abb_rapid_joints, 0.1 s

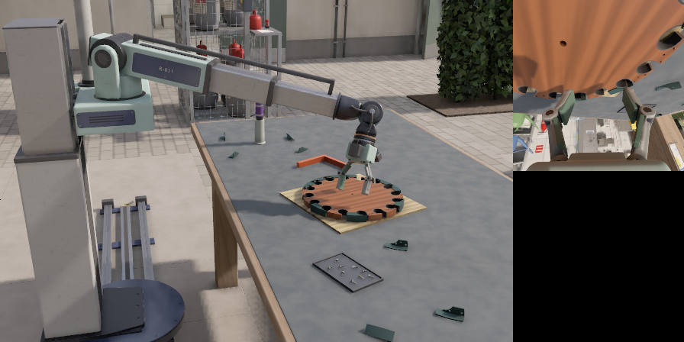R joints 24 79 174 173 -27 -89 -58, 697 -406 72, -33 -35 -88, 61 -79 8, 72. Torso joints 695. Base. Camera 102 -1831 728, 20 91 -37, 98 -21 -1
MoveAbsJ [24.3,79.0,174.3,173.5,-26.9,-89.2,-58.1], vmax, fine, tool0;
g_MoveTo 72.2;
Set_torso [695.0];
Set_base [0.0,0.0,0.0];

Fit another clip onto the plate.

Set_base [1.0,-56.6,0.1];
